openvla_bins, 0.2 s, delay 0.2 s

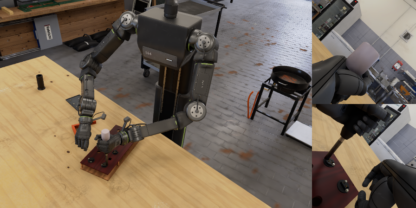R -317 207 1308, -8 94 34, 2 34 -94, 2, tips 14 28 91, 15 50 92, 5 36 62, -9 34 56, -18 33 50. L -264 152 1210, -99 -11 -8, -2 -47 88, 0, tips 29 -53 86, 17 -30 59, 5 -29 59, -8 -25 55, -18 -25 53. Base. Camera 1787, 8 -82 -57

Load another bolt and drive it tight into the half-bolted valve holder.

128 128 128 128 128 128 8 128 128 128 128 128 128 128 128 128 128 128 128 128 128 128 128 128 128 128 128 128 0 128 128 128 128 128 128 128 128 128 128 128 128 127 129 128 128 128 128
